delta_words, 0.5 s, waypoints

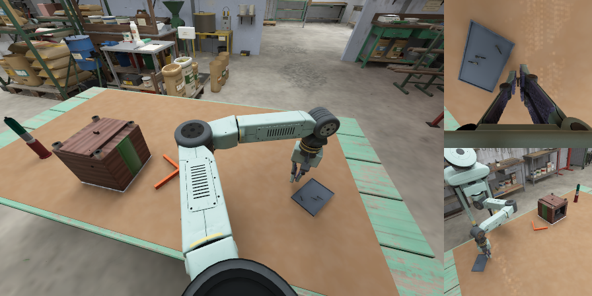R 283 519 395, -1 100 -2, -90 0 43, 6. Base. Head 14 43. Camera 581, 0 68 73, 100 0 0

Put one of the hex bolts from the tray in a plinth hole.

R left 53 up 20 away 30 tipnear 2 ccw 45 close 2 B500500500 E499500
